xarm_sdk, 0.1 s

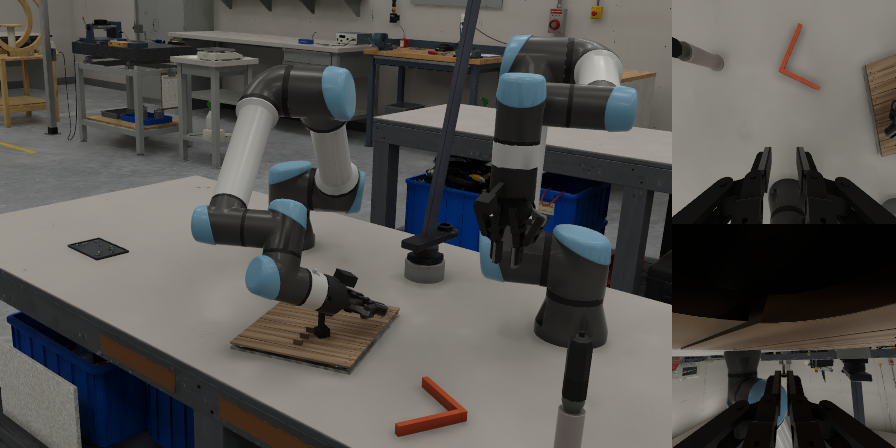R 355 123 60, -87 31 -39, -36 -93 4, 6. L 399 432 271, 1 1 -100, 0 -100 -1, 28. Camera 1555 1042 698, -72 -62 -29, -66 75 3
right.set_servo_cartesian([354.6, 122.6, 59.8, 173.7, 66.8, -26.7])
right.set_gripper_position(59)
left.set_servo_cartesian([398.6, 432.0, 270.6, -179.3, -0.7, 0.0])
left.set_gripper_position(276)

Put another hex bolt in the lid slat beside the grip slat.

right.set_servo_cartesian([354.8, 122.7, 51.8, 173.7, 66.7, -26.8])
right.set_gripper_position(2)
left.set_servo_cartesian([398.8, 431.8, 270.6, -179.4, -0.8, 0.0])
